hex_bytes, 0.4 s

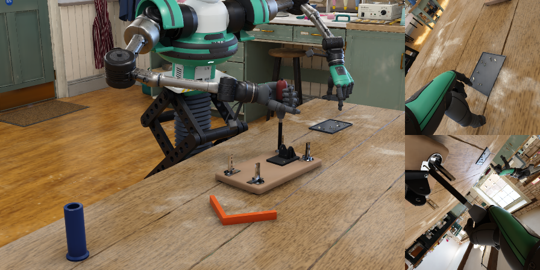R 283 412 1535, 85 7 -52, 50 20 85, 0, tips 35 64 103, 20 37 69, 5 35 69, -9 31 66, -21 29 65. L 493 523 2000, -4 99 17, -25 -17 95, 52, tips 15 -1 124, 15 -92 125, 6 -44 74, -10 -40 66, -21 -39 60. Base. Camera 594, 0 31 95, 100 1 0

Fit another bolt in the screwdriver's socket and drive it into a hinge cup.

813806806800800800FFF80080080080080080080080080080080080080080080080080080080080080076A800800800800800800800800800800800800800800800800800800
